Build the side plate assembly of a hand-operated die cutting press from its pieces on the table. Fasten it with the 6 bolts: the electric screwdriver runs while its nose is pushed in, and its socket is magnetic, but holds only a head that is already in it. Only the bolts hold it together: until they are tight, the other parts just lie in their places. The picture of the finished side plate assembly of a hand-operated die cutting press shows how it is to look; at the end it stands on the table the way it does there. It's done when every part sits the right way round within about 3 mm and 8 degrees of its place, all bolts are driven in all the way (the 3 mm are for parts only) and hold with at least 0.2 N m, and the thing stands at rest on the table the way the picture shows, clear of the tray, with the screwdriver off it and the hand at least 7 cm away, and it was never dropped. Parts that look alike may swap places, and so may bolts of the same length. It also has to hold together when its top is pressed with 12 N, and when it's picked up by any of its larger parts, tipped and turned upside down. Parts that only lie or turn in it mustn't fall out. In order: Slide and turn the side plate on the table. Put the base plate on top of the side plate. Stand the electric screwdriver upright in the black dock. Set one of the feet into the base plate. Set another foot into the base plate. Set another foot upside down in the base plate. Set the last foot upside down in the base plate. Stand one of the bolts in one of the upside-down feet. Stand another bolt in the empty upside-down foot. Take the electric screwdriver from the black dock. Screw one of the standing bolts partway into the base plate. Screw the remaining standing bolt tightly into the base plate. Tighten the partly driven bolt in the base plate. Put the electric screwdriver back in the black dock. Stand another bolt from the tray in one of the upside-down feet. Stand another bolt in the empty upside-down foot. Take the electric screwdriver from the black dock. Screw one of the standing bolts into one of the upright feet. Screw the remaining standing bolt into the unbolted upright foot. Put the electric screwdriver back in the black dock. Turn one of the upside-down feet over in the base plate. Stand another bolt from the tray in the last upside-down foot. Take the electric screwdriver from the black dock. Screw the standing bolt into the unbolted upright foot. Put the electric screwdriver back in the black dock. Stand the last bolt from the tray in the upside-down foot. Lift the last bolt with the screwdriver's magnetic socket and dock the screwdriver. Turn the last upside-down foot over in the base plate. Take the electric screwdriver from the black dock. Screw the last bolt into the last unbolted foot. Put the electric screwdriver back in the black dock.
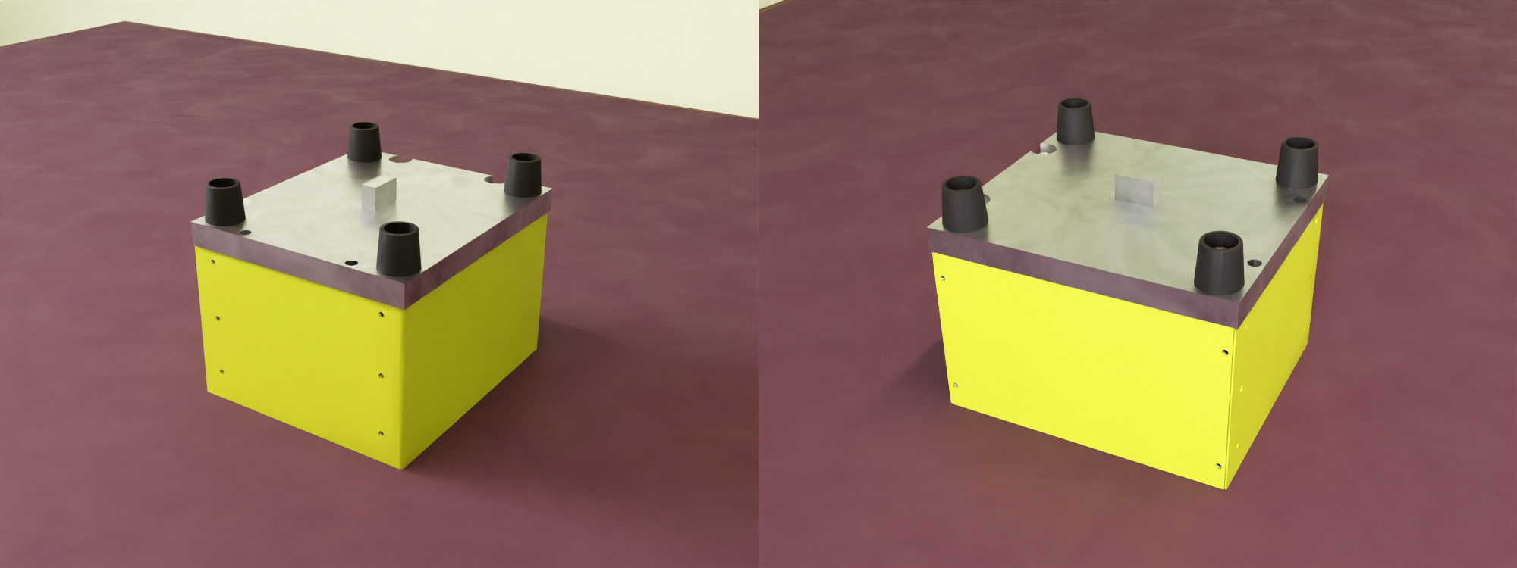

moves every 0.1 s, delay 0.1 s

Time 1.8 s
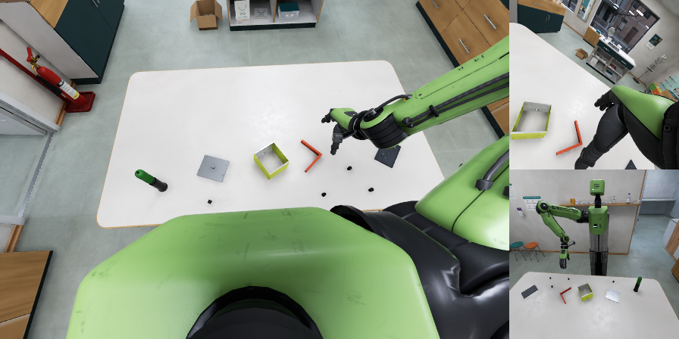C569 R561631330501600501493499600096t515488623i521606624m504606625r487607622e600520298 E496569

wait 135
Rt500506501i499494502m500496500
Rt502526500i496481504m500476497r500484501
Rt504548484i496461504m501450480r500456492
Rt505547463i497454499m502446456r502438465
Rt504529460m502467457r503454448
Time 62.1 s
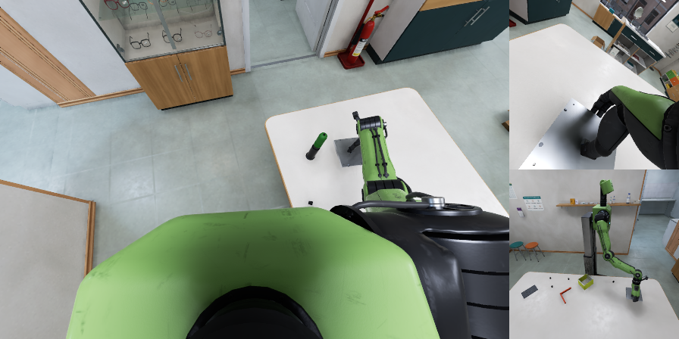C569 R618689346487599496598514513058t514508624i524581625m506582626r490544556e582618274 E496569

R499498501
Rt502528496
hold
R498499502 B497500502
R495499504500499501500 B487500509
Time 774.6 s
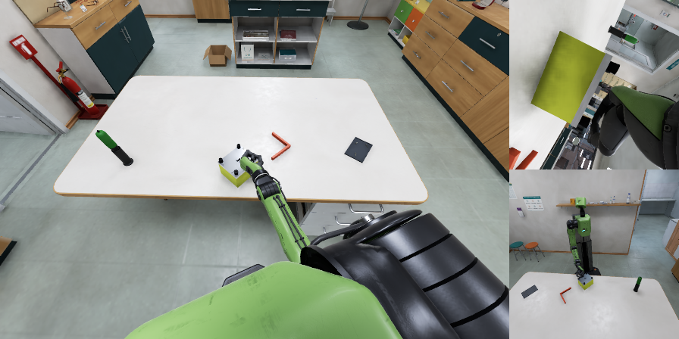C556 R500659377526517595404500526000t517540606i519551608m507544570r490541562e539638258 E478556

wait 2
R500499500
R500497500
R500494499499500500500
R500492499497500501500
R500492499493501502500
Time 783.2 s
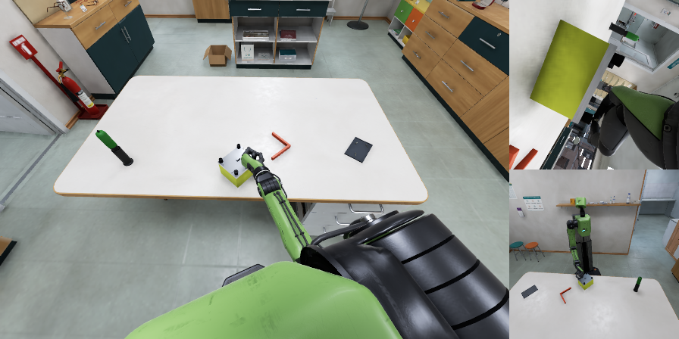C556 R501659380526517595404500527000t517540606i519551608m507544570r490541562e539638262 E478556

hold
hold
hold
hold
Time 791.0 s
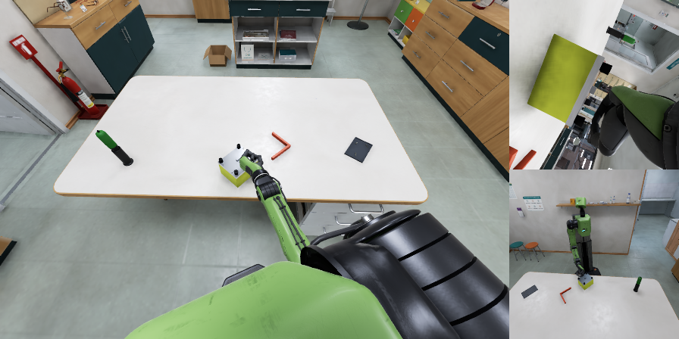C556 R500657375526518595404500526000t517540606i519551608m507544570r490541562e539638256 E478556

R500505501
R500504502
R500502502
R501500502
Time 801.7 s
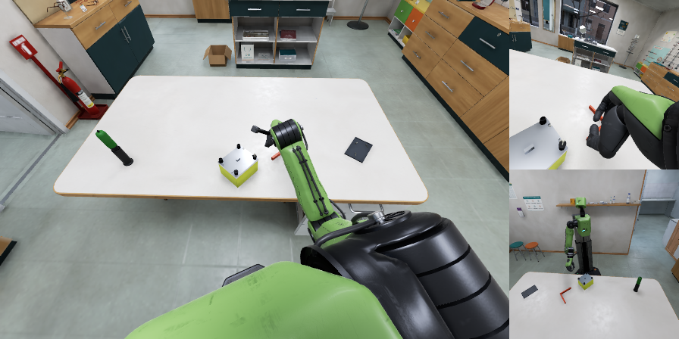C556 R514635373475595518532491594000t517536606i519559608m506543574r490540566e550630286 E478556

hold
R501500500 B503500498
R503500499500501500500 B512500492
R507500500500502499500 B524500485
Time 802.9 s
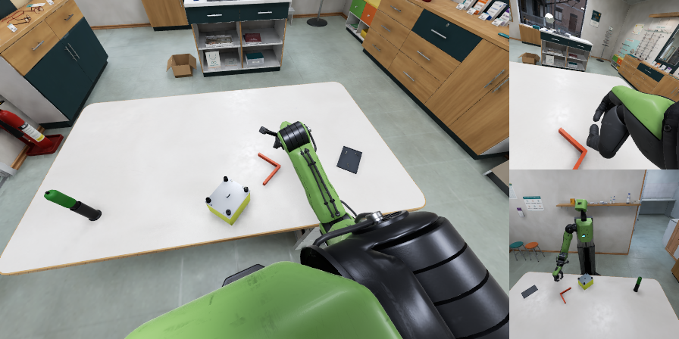C556 R523636372478595520539489591000t517536606i519559608m506543574r490540566e559629282 E478556

R498499500 B556498465
R496500500500499501500 B548498470
R493499500500498501500 B538499478
R490498500500497501500 B527499486
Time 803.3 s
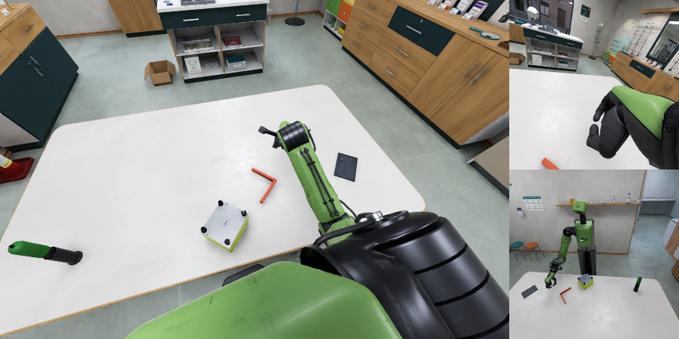C557 R521636372478595520539490592000t517536606i519559608m506543574r490540566e558629283 E478556

R487498500500496501500 B514500492
R486498499500496501500
R489497499500496501500
R492498499
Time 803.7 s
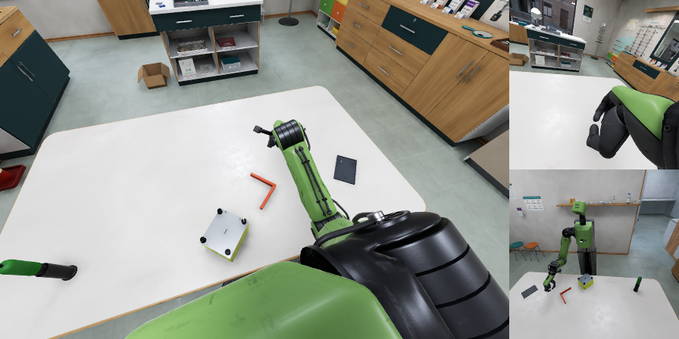C556 R516635373475595518534491594000t517536606i519559608m506543574r490540566e553630285 E478556

R495500501500498500500
hold
hold
R500500499
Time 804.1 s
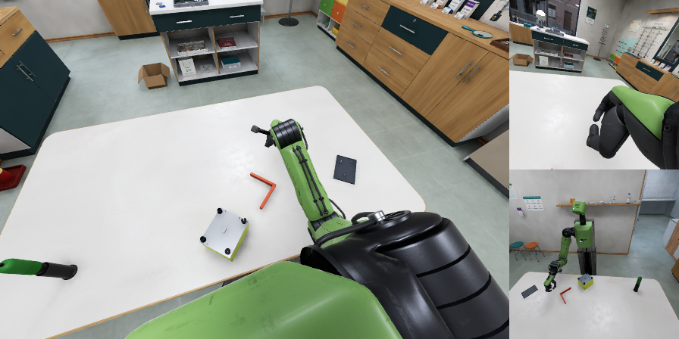C556 R514635373475595518532491594000t517536606i519559608m506543574r490540566e550630286 E478556

hold
hold
hold
R500501500
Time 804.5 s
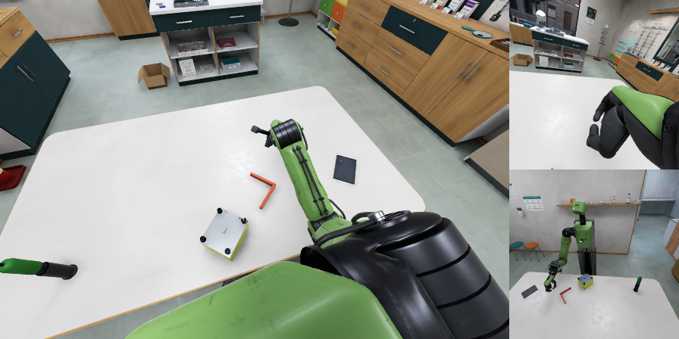C556 R514635373475595518532491594000t517536606i519559608m506543574r490540566e550630286 E478556

R500506500e500506500
R500514500e500515500
R500522500e500523501
R500526500e500527501
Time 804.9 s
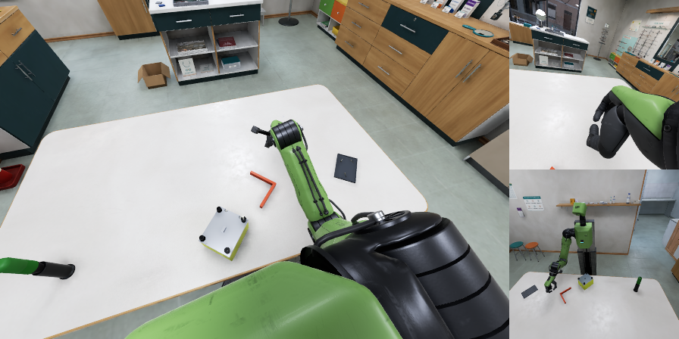C556 R514636374475595518532491594000t517536606i519559608m506543574r490540566e550629286 E478556

R500527500e500529501
R499525500e499528502
R499520500e499525502
R500512500e499518503
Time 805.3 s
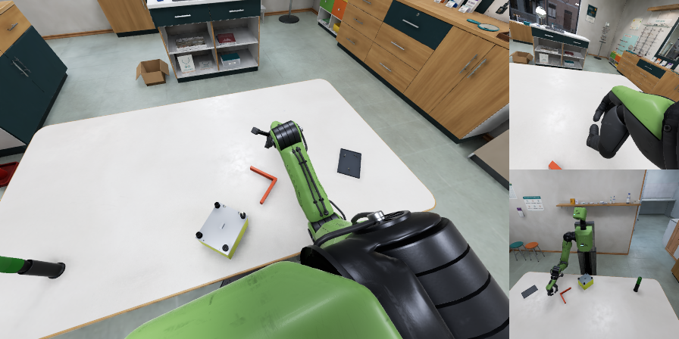C556 R514637374475595518531491594000t517536606i519559608m506543574r490540566e550629285 E478556

hold
hold
hold
hold
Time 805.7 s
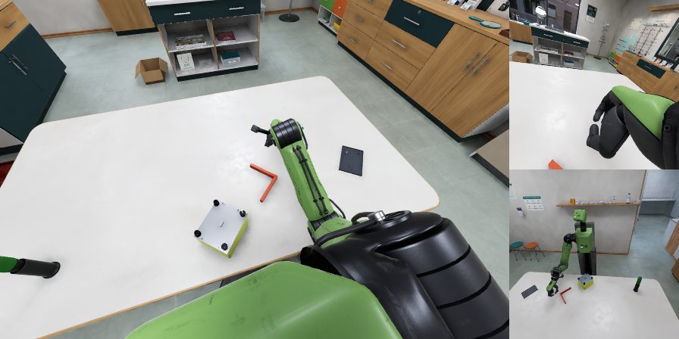C556 R514635374475595518532490594000t517536606i519559608m506543574r490540566e550630286 E478556

R500501500
R501501500
R504504501499502500500
R508508504498505501500
R515513508496509501500
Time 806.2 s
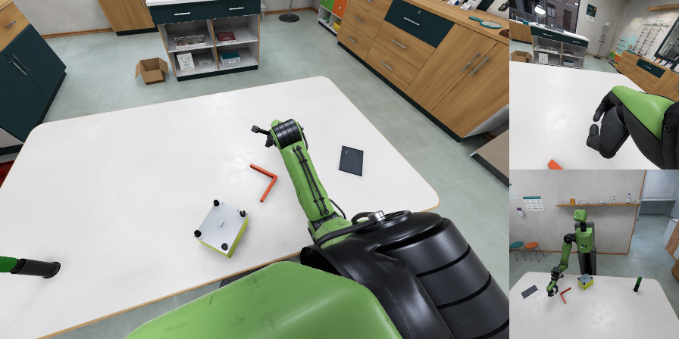C556 R515636374475595518533491594000t517536606i519559608m506543574r490540566e551630286 E478556

R522517511494512501500
R527519512494515502500
R530520512494516502500
R533520511495517501500
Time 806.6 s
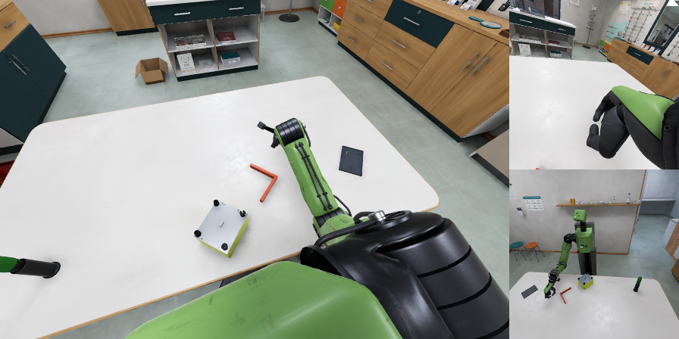C556 R523643378476596515548499588000t517536606i519559608m506543574r490540566e555628288 E478556

R536520511495518501500
R537518511496518501500
R538516511497518500500
R540514510497518500500
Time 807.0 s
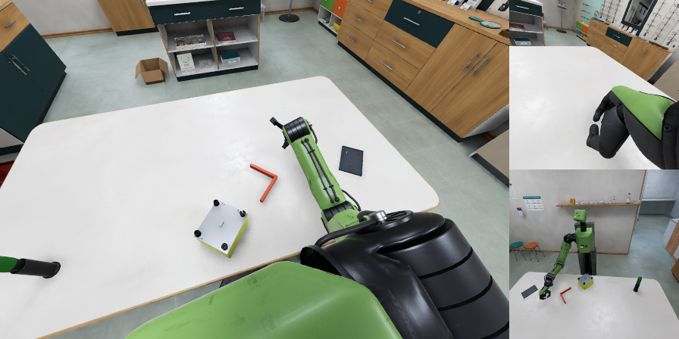C556 R537651382477596514569506572000t517536606i519559608m506543574r490540566e560625292 E478556

R540513508498518500500
R541512505498518499500
R542511504499518499500
R542510503499518499500
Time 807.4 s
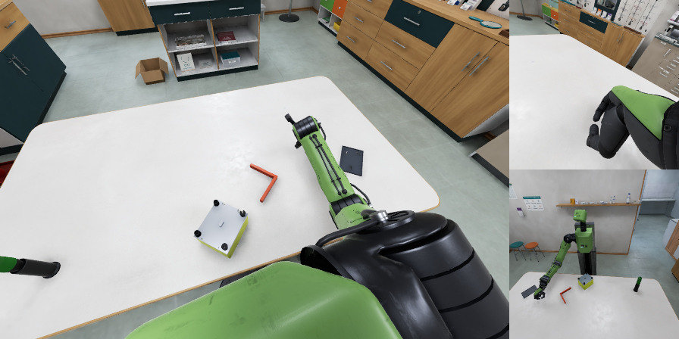C556 R554658386481597516585509551000t517536606i519559608m506543574r490540566e565622295 E478556

R542508502500518499500
R542506499500518498500
R542504496500518498500
R543503496501518498500
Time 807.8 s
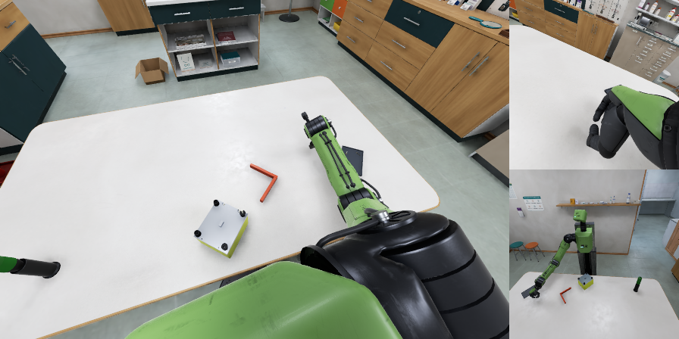C556 R572661387487597519596508527000t517536606i519559608m506543574r490540566e570618297 E478556

R543503496501518498500
R543502495501518497500
R542501493502517497500
R540499492502516497500
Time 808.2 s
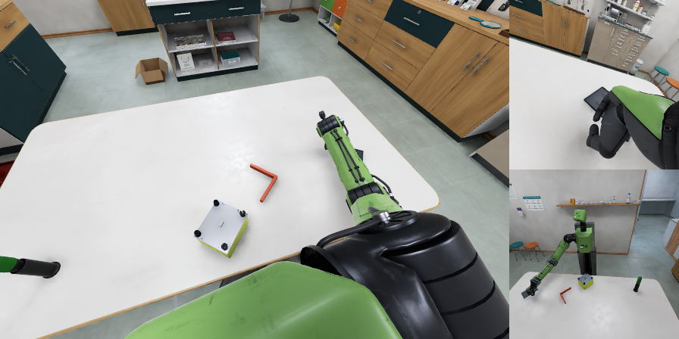C556 R591663385495597523600505500000t517536606i519559608m506543574r490540566e575614299 E478556

R537498492502515497500
R527497493502512498500
R517498495501507498500
R508499496500503499500
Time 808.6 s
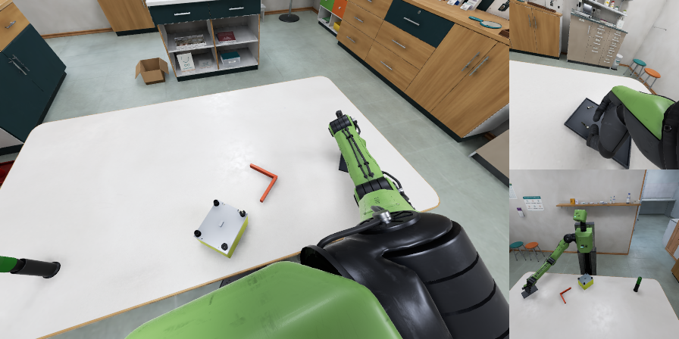C556 R606663383504596526598501479000t517536606i519559608m506543574r490540566e579610301 E478556

R503499498
hold
hold
hold
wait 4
